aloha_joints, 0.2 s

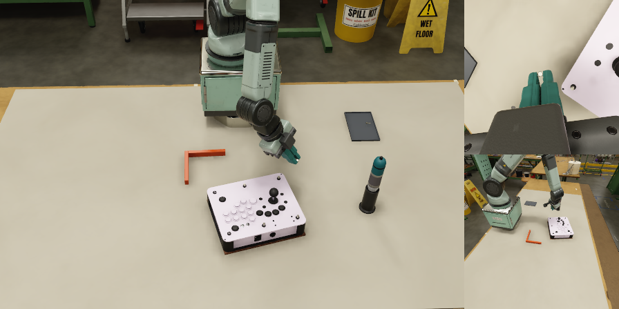R joints -17 41 -12 118 65 44 -98, 401 138 156, -8 51 -85, 73 -55 -40, 6. Camera 1419 -57 1168, -71 2 -70, 2 100 0
[-0.299, 0.720, -0.214, 2.051, 1.140, 0.774, -1.707, 0.07]

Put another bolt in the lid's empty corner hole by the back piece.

[-0.240, 0.766, -0.243, 1.929, 1.055, 0.809, -1.828, 0.00]
